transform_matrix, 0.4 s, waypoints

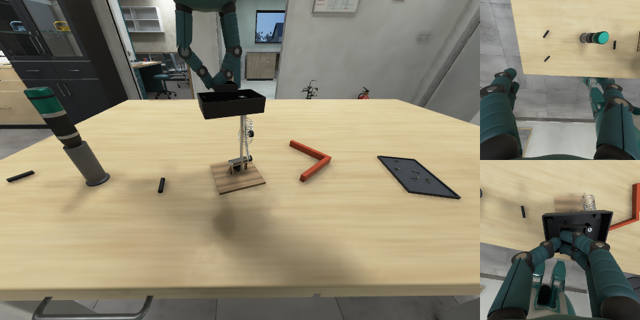R 499 47 227, -2 -1 -100, 33 -95 0, 0, tips 0 -7 146, 12 7 146, -12 6 146. L 424 475 371, 0 0 -100, 0 -100 0, 126, tips 0 75 145, 12 -74 147, -12 -74 147. Base. Head 0 35. Camera 195 0 270, 82 0 -58, 0 -100 0
right matrix: 0.945 0.326 -0.017 0.499 0.326 -0.945 -0.010 0.047 -0.020 0.004 -1.000 0.227; gripper: 0.000; thumb: 0.000 -0.007 0.146; index: 0.012 0.007 0.146; middle: -0.012 0.006 0.146
left matrix: 1.000 0.002 0.002 0.424 0.002 -1.000 0.003 0.475 0.002 -0.003 -1.000 0.371; gripper: 0.126; thumb: 0.000 0.075 0.145; index: 0.012 -0.074 0.147; middle: -0.012 -0.074 0.147
base: 0.000 0.000 0.000
head: 0.001 0.613

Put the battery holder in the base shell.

right matrix: 0.945 0.326 -0.016 0.499 0.326 -0.945 -0.010 0.048 -0.018 0.004 -1.000 0.219; thumb: 0.000 0.001 0.142; index: 0.012 0.001 0.143; middle: -0.012 -0.001 0.143
left matrix: 1.000 0.002 0.004 0.424 0.002 -1.000 0.002 0.475 0.004 -0.002 -1.000 0.371
